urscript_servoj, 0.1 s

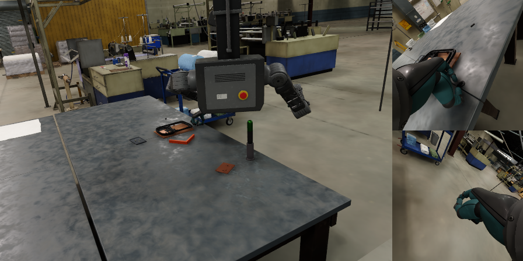R joints 24 33 -2 74 28 -58 5, 647 -493 65, 8 -2 -100, 98 -20 8, 0, tips 33 78 94, 28 110 122, 6 40 64, -10 38 59. L joints 76 20 -113 70 62 -92 147, 570 220 0, 1 5 -100, -6 -100 -5, 8, tips 17 -30 106, 18 -64 108, 7 -44 74, -10 -40 66. Torso joints 343. Base. Camera -1515 79 772, 93 7 -36, 5 -100 -8
servoj([0.4215, 0.5742, -0.0346, 1.2863, 0.4859, -1.0038, 0.0852]) # right
rq_move(255) # right
set_thumb([0.033, 0.078, 0.094]) # right
set_index([0.028, 0.110, 0.122]) # right
set_middle([0.006, 0.040, 0.064]) # right
set_ring([-0.010, 0.038, 0.059]) # right
servoj([1.3318, 0.3443, -1.9799, 1.2148, 1.0891, -1.6009, 2.5600]) # left
rq_move(232) # left
set_thumb([0.017, -0.030, 0.106]) # left
set_index([0.018, -0.064, 0.108]) # left
set_middle([0.007, -0.044, 0.074]) # left
set_ring([-0.010, -0.040, 0.066]) # left
set_torso([0.343])
set_base([0.000, 0.000, 0.0000])

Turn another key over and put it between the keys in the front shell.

servoj([1.3267, 0.3405, -1.9803, 1.2059, 1.0866, -1.5963, 2.5582]) # left
rq_move(233) # left
set_index([0.017, -0.063, 0.108]) # left
set_middle([0.007, -0.044, 0.073]) # left
set_base([0.000, 0.000, 0.0003])
